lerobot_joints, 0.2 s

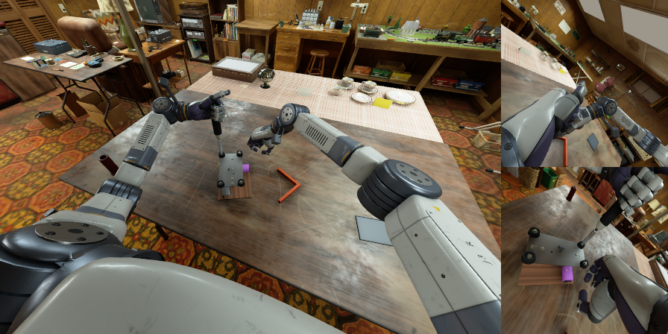R joints 76 -8 -81 44 96 -58 -41, 604 183 157, 1 0 -100, 9 100 0, 7, tips 17 31 106, 18 63 108, 7 44 74, -10 40 66, -21 39 60. L joints 29 43 -2 78 125 -76 15, 563 288 334, -26 -96 -5, -96 26 -4, 0, tips 54 -100 78, 23 -37 61, 5 -31 62, -12 -28 58, -28 -41 72. Torso joints 709. Base. Head 22 49. Camera 122 29 657, 60 24 -76, 37 -93 0
{"right_j1.pos": 76.2, "right_j2.pos": -7.7, "right_j3.pos": -81.3, "right_j4.pos": 44.4, "right_j5.pos": 96.0, "right_j6.pos": -57.5, "right_j7.pos": -41.0, "right_grip.pos": 8, "right_thumb_x.pos": 17.2, "right_thumb_y.pos": 30.8, "right_thumb_z.pos": 106.3, "right_index_x.pos": 18.0, "right_index_y.pos": 62.8, "right_index_z.pos": 107.8, "right_middle_x.pos": 6.6, "right_middle_y.pos": 43.5, "right_middle_z.pos": 74.5, "right_ring_x.pos": -10.1, "right_ring_y.pos": 40.3, "right_ring_z.pos": 65.9, "right_little_x.pos": -21.0, "right_little_y.pos": 38.7, "right_little_z.pos": 60.0, "left_j1.pos": 28.8, "left_j2.pos": 42.6, "left_j3.pos": -2.4, "left_j4.pos": 77.9, "left_j5.pos": 124.6, "left_j6.pos": -75.8, "left_j7.pos": 15.2, "left_grip.pos": 0, "left_thumb_x.pos": 54.0, "left_thumb_y.pos": -99.5, "left_thumb_z.pos": 77.7, "left_index_x.pos": 22.6, "left_index_y.pos": -36.8, "left_index_z.pos": 60.5, "left_middle_x.pos": 5.3, "left_middle_y.pos": -30.5, "left_middle_z.pos": 61.8, "left_ring_x.pos": -11.6, "left_ring_y.pos": -28.2, "left_ring_z.pos": 57.8, "left_little_x.pos": -28.1, "left_little_y.pos": -40.6, "left_little_z.pos": 72.5, "t1.pos": 708.8, "forward.pos": 0.0, "left.pos": 0.0, "turn_left.pos": 0.0, "pan.pos": 22.0, "tilt.pos": 49.4}

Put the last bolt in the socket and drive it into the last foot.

{"right_j1.pos": 76.2, "right_j2.pos": -7.7, "right_j3.pos": -81.3, "right_j4.pos": 44.5, "right_j5.pos": 96.0, "right_j6.pos": -57.5, "right_j7.pos": -40.9, "right_grip.pos": 8, "right_thumb_x.pos": 17.6, "right_thumb_y.pos": 30.4, "right_thumb_z.pos": 106.5, "right_index_x.pos": 18.2, "right_index_y.pos": 62.1, "right_index_z.pos": 106.9, "right_middle_x.pos": 6.6, "right_middle_y.pos": 43.6, "right_middle_z.pos": 74.6, "right_ring_x.pos": -10.2, "right_ring_y.pos": 40.3, "right_ring_z.pos": 65.4, "right_little_x.pos": -21.2, "right_little_y.pos": 39.2, "right_little_z.pos": 59.7, "left_j1.pos": 28.9, "left_j2.pos": 42.5, "left_j3.pos": -2.6, "left_j4.pos": 78.2, "left_j5.pos": 124.3, "left_j6.pos": -75.6, "left_j7.pos": 15.4, "left_grip.pos": 0, "left_thumb_x.pos": 54.0, "left_thumb_y.pos": -99.5, "left_thumb_z.pos": 77.7, "left_index_x.pos": 22.0, "left_index_y.pos": -38.7, "left_index_z.pos": 59.1, "left_middle_x.pos": 5.4, "left_middle_y.pos": -35.9, "left_middle_z.pos": 56.1, "left_ring_x.pos": -11.1, "left_ring_y.pos": -32.6, "left_ring_z.pos": 53.8, "left_little_x.pos": -28.2, "left_little_y.pos": -40.5, "left_little_z.pos": 70.9, "t1.pos": 708.8, "forward.pos": 0.0, "left.pos": -0.1, "turn_left.pos": 0.0, "pan.pos": 21.9, "tilt.pos": 49.4}
